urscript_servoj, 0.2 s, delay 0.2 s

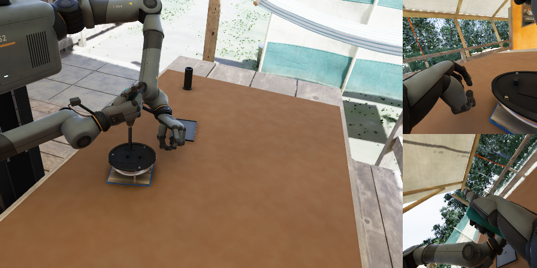R joints 25 36 -55 119 55 10 79, 465 122 1018, -24 93 28, 97 21 15, 0, tips 72 93 78, 24 39 90, 6 28 77, -12 27 72. L joints 79 73 -110 116 141 30 -17, 583 145 816, 32 -56 -76, -89 8 -44, 1, tips 17 -34 107, 25 -59 109, 6 -44 75, -13 -40 67. Torso joints 588. Base. Camera 1049 -610 1478, -36 76 -55, 87 48 10
servoj([0.4290, 0.6289, -0.9541, 2.0769, 0.9593, 0.1763, 1.3744]) # right
rq_move(255) # right
set_thumb([0.072, 0.093, 0.078]) # right
set_index([0.024, 0.039, 0.090]) # right
set_middle([0.006, 0.028, 0.077]) # right
set_ring([-0.012, 0.027, 0.072]) # right
servoj([1.3779, 1.2793, -1.9272, 2.0254, 2.4589, 0.5316, -0.2929]) # left
rq_move(251) # left
set_thumb([0.017, -0.034, 0.107]) # left
set_index([0.025, -0.059, 0.109]) # left
set_middle([0.006, -0.044, 0.075]) # left
set_ring([-0.013, -0.040, 0.067]) # left
set_torso([0.588])
set_base([0.000, 0.000, 0.0000])

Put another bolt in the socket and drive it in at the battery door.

servoj([0.4232, 0.6307, -0.9527, 2.0702, 0.9680, 0.1752, 1.3834]) # right
set_thumb([0.066, 0.095, 0.079]) # right
set_index([0.024, 0.038, 0.083]) # right
set_middle([0.006, 0.029, 0.070]) # right
set_ring([-0.012, 0.030, 0.067]) # right
servoj([1.3783, 1.2774, -1.9270, 2.0229, 2.4601, 0.5304, -0.2925]) # left
rq_move(252) # left
set_thumb([0.017, -0.033, 0.107]) # left
set_middle([0.006, -0.044, 0.074]) # left
set_ring([-0.013, -0.040, 0.066]) # left
set_base([0.000, 0.000, -0.0001])
